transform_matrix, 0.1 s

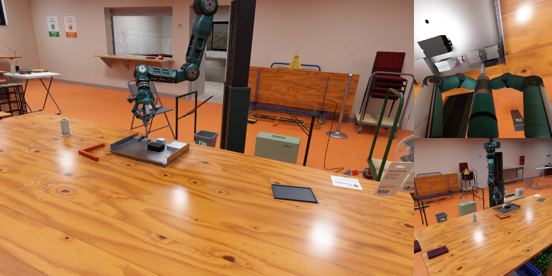R 378 176 122, -3 -1 -100, 27 -96 0, 24, tips 0 -21 134, 18 11 134, -17 10 133. Base. Camera 231 1474 494, -12 -93 -34, -99 11 5
matrix: 0.961 0.274 -0.034 0.378 0.273 -0.962 -0.012 0.176 -0.036 0.002 -0.999 0.122; gripper: 0.024; thumb: 0.000 -0.021 0.134; index: 0.018 0.011 0.134; middle: -0.017 0.010 0.133
base: 0.000 0.000 0.000

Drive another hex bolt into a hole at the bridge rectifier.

matrix: 0.961 0.274 -0.034 0.376 0.274 -0.962 -0.011 0.178 -0.036 0.001 -0.999 0.123; gripper: 0.009; thumb: 0.000 -0.011 0.128; index: 0.000 0.010 0.123; middle: -0.004 -0.004 0.120
